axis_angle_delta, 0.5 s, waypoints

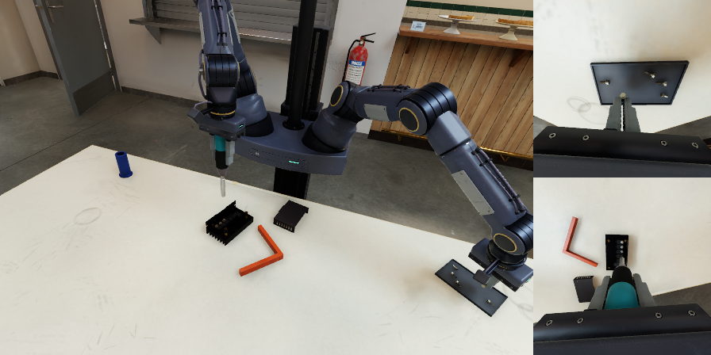R 436 -83 1011, 2 0 -100, -18 -98 0, 33. L 408 645 810, -26 24 -94, -68 -73 0, 3. Base. Camera 1037 223 1420, -78 -24 -57, -33 94 6

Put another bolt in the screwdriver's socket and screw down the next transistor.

right position: 0.0 0.0 0.1; rotation: 0.98 -0.19 -0.07 0.1; gripper: 0.0
left position: 0.1 -0.7 0.5; rotation: -0.74 0.08 -0.67 0.8; gripper: 0.0
base: 0.0 0.0 0.0
